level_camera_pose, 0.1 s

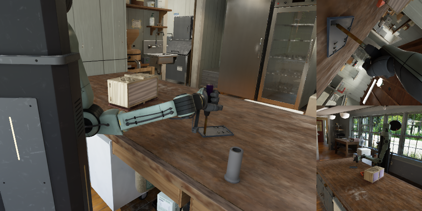R 292 270 858, 98 5 21, -21 4 98, 0, tips 44 76 123, 27 49 78, 7 48 78, -14 45 71. Base. Camera 425, 1 32 95, 100 -2 0
R573567465598505521479504598000t500500500i500500500m500500500r500500500 B500500500

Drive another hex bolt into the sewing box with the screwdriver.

R573566465598505521479504598000t499502499i501507493m500508494r500505495
